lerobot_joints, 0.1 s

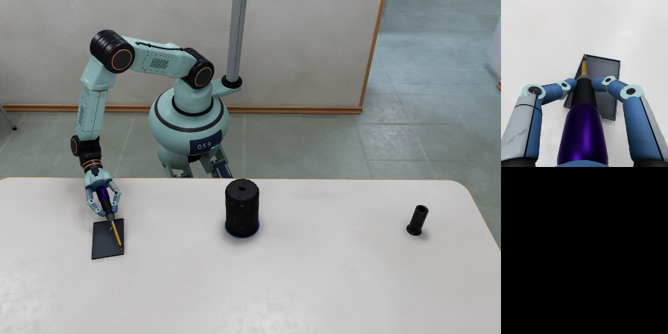R joints 77 50 110 100 69 -38, 268 -474 57, 89 -7 -45, -29 -84 -45, 22, tips 0 -20 146, 17 9 146, -14 9 145. Torso joints 205. Base. Camera 1316 -610 1109, -63 40 -66, 53 85 1
{"j1.pos": 77.5, "j2.pos": 50.4, "j3.pos": 109.6, "j4.pos": 100.0, "j5.pos": 69.0, "j6.pos": -38.5, "grip.pos": 15, "thumb_x.pos": 0.0, "thumb_y.pos": -20.1, "thumb_z.pos": 146.0, "index_x.pos": 17.2, "index_y.pos": 9.1, "index_z.pos": 145.7, "middle_x.pos": -14.4, "middle_y.pos": 8.7, "middle_z.pos": 145.4, "t1.pos": 205.0, "forward.pos": 0.0, "left.pos": 0.0, "turn_left.pos": 0.0}

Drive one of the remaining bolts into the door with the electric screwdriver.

{"j1.pos": 76.6, "j2.pos": 50.5, "j3.pos": 109.7, "j4.pos": 100.9, "j5.pos": 68.6, "j6.pos": -38.7, "grip.pos": 14, "thumb_x.pos": 2.5, "thumb_y.pos": 10.9, "thumb_z.pos": 126.9, "index_x.pos": -19.9, "index_y.pos": -15.9, "index_z.pos": 110.7, "middle_x.pos": 14.1, "middle_y.pos": -8.7, "middle_z.pos": 122.5, "t1.pos": 205.0, "forward.pos": 0.0, "left.pos": 0.1, "turn_left.pos": 0.0}
